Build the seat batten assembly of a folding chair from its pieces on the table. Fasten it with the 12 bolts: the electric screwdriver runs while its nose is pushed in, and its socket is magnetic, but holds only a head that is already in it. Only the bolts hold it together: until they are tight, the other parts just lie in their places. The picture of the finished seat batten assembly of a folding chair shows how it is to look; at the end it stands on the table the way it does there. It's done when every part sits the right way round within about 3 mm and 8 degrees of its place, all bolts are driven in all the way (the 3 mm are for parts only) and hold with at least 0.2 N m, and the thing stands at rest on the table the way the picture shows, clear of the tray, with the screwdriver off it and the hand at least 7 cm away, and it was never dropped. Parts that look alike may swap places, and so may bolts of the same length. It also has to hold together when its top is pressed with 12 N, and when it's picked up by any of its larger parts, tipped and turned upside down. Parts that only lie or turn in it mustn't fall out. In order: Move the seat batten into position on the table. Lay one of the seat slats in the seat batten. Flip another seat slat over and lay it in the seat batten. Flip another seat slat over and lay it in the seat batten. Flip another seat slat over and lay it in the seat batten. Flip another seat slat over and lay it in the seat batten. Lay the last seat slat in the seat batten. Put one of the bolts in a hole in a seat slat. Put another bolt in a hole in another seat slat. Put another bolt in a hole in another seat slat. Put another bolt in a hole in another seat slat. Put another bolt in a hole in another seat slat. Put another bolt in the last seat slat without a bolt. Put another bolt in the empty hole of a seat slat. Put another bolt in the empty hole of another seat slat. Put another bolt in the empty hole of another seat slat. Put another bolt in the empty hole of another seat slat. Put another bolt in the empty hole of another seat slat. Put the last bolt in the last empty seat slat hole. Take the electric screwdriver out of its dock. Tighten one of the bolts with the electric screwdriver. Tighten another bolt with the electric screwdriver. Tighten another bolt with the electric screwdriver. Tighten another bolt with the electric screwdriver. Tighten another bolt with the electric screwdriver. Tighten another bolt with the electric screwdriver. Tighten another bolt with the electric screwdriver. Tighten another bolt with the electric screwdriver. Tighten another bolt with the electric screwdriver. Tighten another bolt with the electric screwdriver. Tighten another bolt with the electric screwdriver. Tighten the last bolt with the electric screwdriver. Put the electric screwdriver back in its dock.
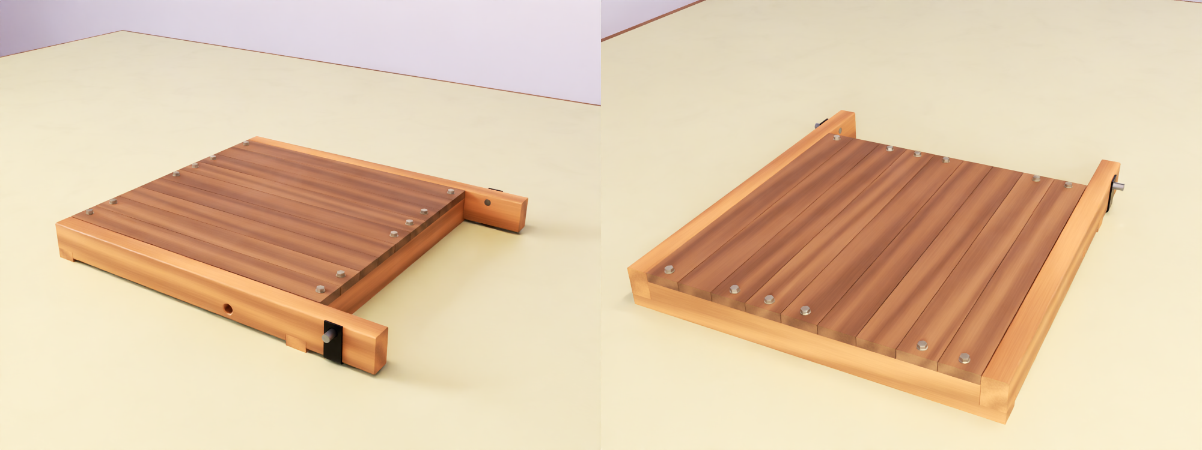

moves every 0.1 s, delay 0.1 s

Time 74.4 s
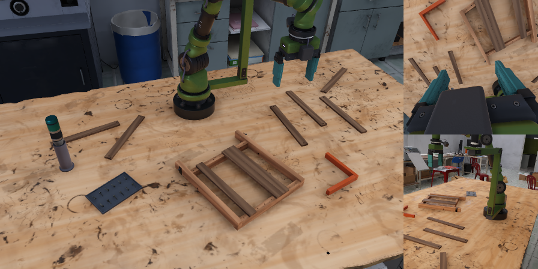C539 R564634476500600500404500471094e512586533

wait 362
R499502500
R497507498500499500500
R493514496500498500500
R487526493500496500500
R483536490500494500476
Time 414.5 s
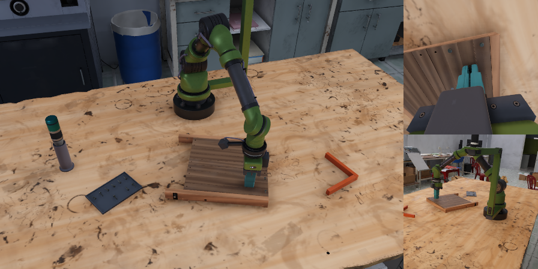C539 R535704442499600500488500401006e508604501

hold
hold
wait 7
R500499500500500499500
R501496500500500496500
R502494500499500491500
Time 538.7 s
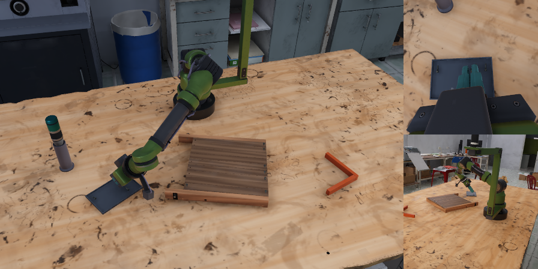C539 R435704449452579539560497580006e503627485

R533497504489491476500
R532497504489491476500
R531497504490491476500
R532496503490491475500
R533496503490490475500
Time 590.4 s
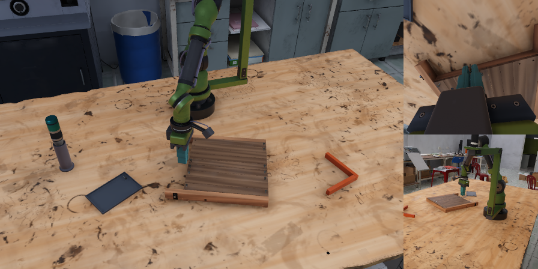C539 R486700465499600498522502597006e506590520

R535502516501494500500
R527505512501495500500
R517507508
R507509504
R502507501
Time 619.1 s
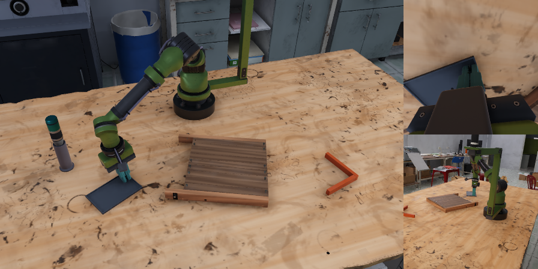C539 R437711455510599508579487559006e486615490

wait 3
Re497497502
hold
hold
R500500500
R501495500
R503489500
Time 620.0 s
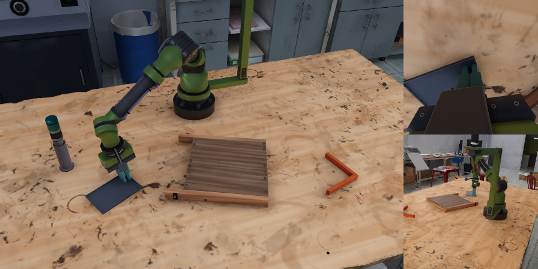C539 R437711455510599508579487559006e485615491

R515484504499495501500
R530483508499490501500
R541485512499486502500
R547489514498483502500
R549493514498482501500
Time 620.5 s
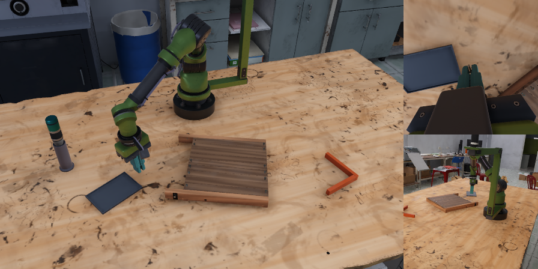C539 R449703458507599507571490569006e494605498

R550494513498481501500
R551494514498481501500
R551494514498481501500
R550495514498481501500
R549495513497482501500
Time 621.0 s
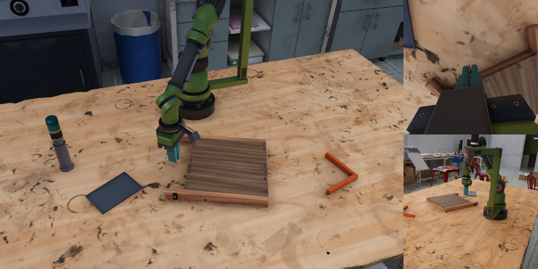C539 R476700466502600504542495590006e506593515

R546497513498484501500
R542499512498486500500
R533504509499489500500
R524508506499493500500
R513510503499496500500
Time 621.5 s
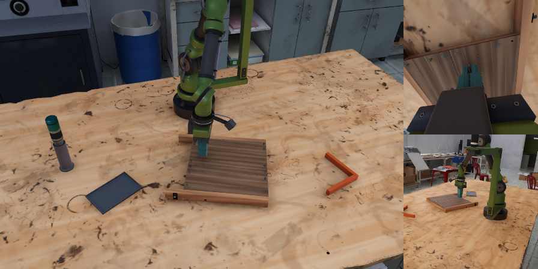C539 R501700472499600500514500599006e511588527

R505510501
hold
R500502500
hold
hold
hold
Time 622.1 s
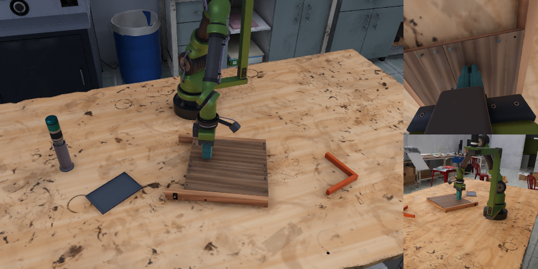C539 R503703473500600499512501599006e513589526

hold
R500501500501500500500
R500502500
R500502500
R500502500
hold
R499502501500500500515
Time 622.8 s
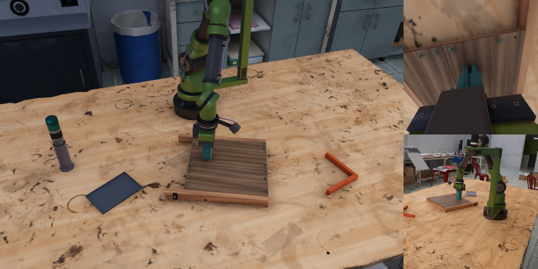C539 R503704473500600500512500599006e513590525

R499502501500500500509
hold
hold
hold
R500500500
hold
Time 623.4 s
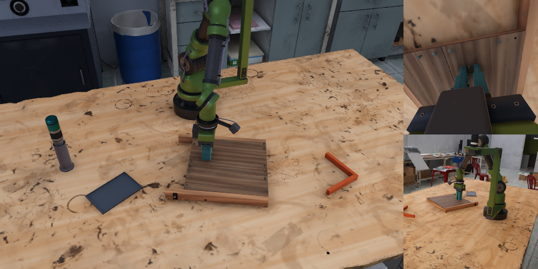C539 R503704473500600500511500599015e513590525

hold
hold
hold
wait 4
R500499500501500501500
R499496500501500504500
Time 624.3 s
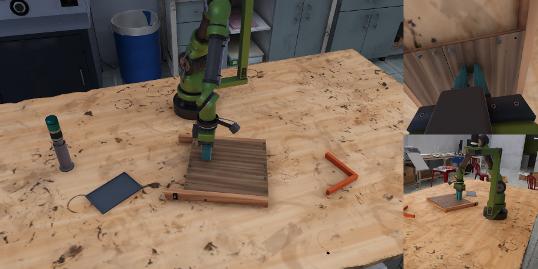C539 R503704473500600500512500599015e513590525

R498494500501500510500
R497493501502500518500
R497492501503500524500
R496491500503500526500
R497491500502500525500
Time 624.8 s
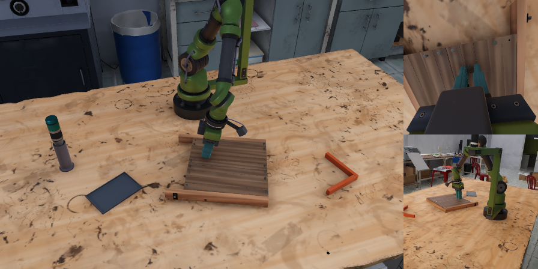C539 R502701473475597504512499599015e523592528

R498491500502500523500
R499493500502500518500
R500495500501500511500
R500497500500500506500
hold
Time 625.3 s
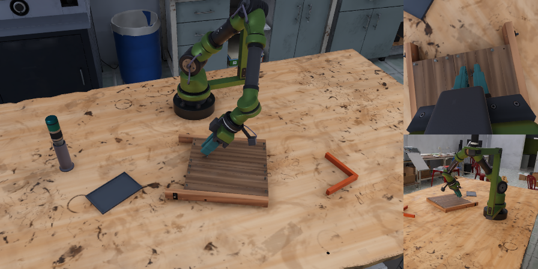C539 R501696473442581507512500599015e540602530

hold
hold
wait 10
R500502499501499502497
R500504499501498506500
R500507499501496509507
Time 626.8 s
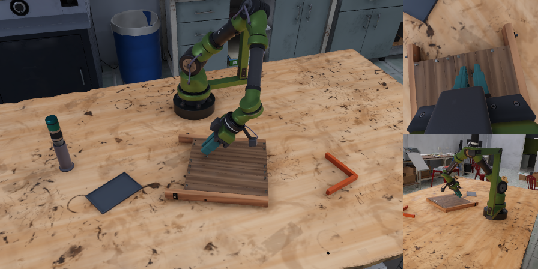C539 R501696473440579507512500599015e541603530

R501509499501495512500
R501509498501495511500
R501509499
R500506500500499502500
R500503500
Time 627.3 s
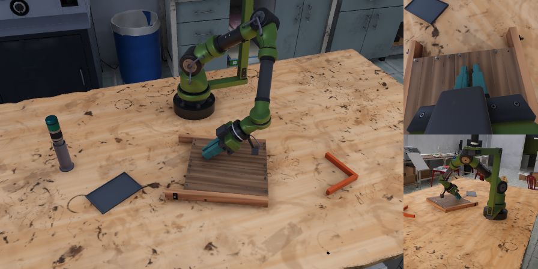C539 R501701472427568504505499600012e550612530

R500501500500500500488
hold
hold
hold
hold
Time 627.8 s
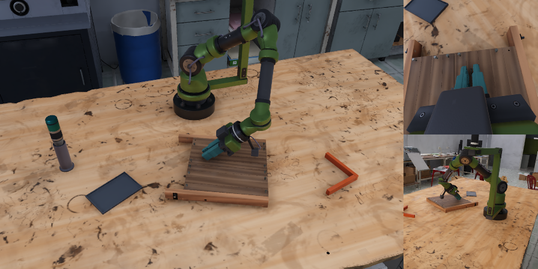C539 R501702472427568504505499600007e550613530

hold
hold
hold
hold
hold
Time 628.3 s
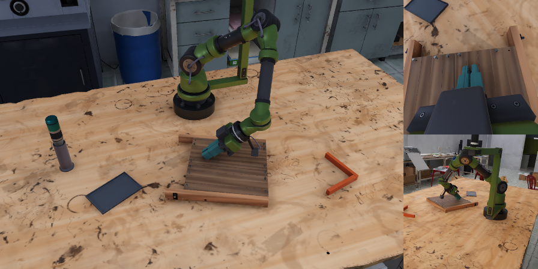C539 R501702472427568504505499600006e550613530

hold
hold
hold
R500500500
R500494500
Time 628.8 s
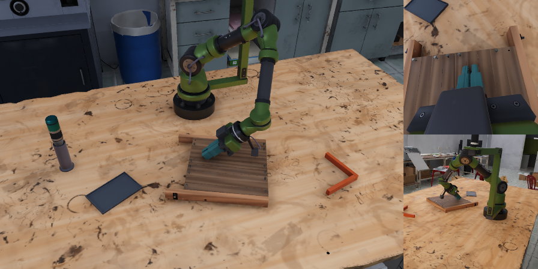C539 R501702472427568504505499600006e550613530

R499488501500500499500e489486501
R496487506503501490500
R492489512507501480500
R490493515508501474500
R490497516507501472500
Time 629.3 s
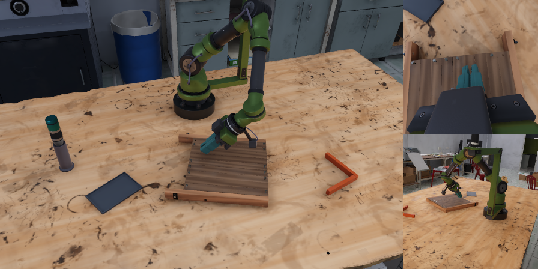C539 R499697475438578508505494600006e539602530

R490500516505501472500
R491500515504500471500
R492500515503500471500
R492501514501500471500
R491501514499500471500
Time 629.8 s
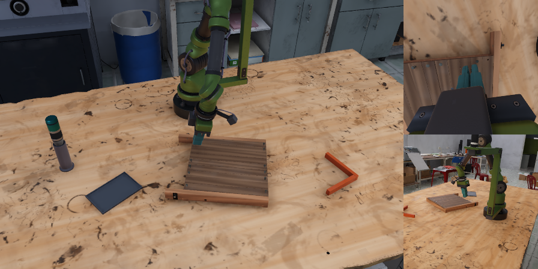C539 R495696483481597515500484599006e511587531

R491500514498499471500
R491500514497499471500
R490501514495499472500
R491504511494500475500
R493506509494500480500
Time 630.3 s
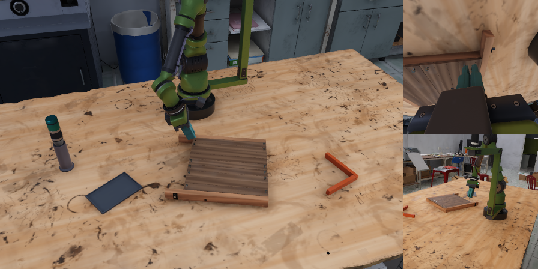C539 R490696491539591511492492599006e495585528

R495508505496500488500
R498509502
R499506501500499499500
hold
R500500500
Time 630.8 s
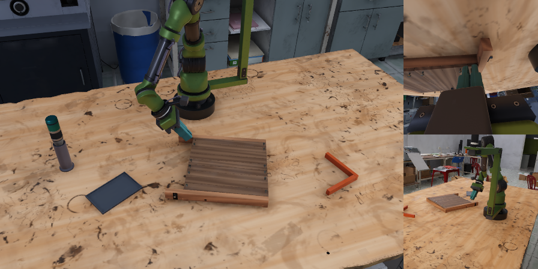C539 R488700494557582505491500600006e489589519

hold
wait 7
R501500500
R505501501
R509503501
R509504501
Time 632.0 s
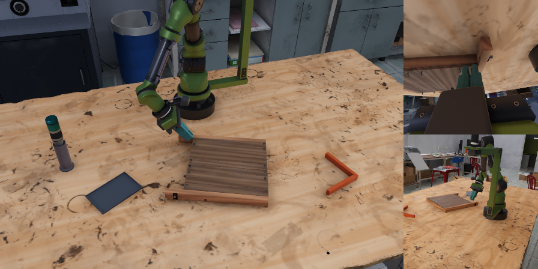C539 R489700494557582505491500600006e490589519

R506504501
R503502501
hold
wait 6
R500501500
R500502500
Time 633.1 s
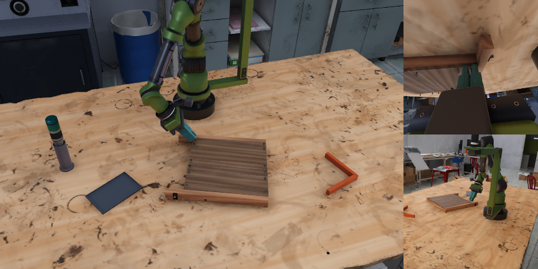C539 R491702495557582505491500600006e491589519

R500502500
R500502500
R500502500
R500502500
R500502500
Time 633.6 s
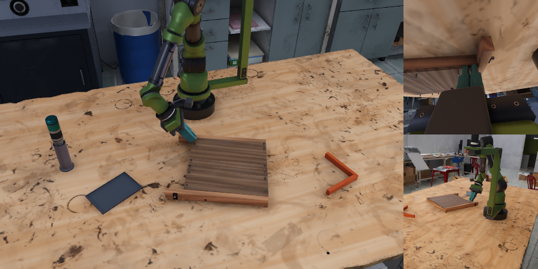C539 R491703495557582505491500600006e491590518

R500502500
R500502500
R500502500
R500502500
hold
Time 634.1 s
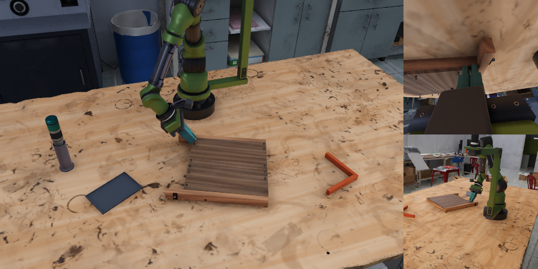C539 R492704494557582505491500600006e490590517

hold
hold
hold
hold
R500502500500500500514
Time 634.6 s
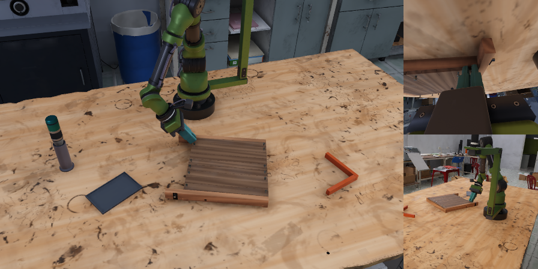C539 R491704494557582505491500600006e490590517

R500502500500500500504
hold
R500502500500500501500
hold
R500501500
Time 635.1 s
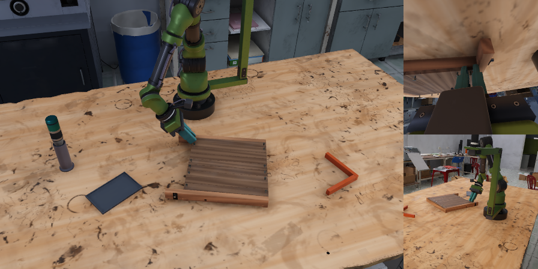C539 R491703494558582505491500600016e490590517

R500498501
R499495500
R498493500
R498494500
hold
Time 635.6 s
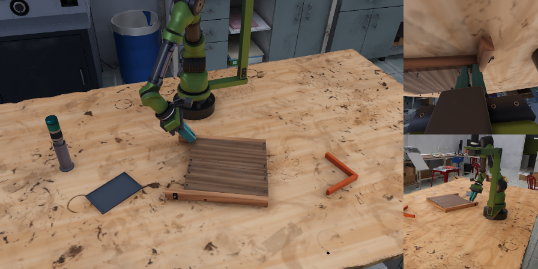C539 R491702494557582505491500600010e490589519

hold
hold
hold
Re490498505
hold
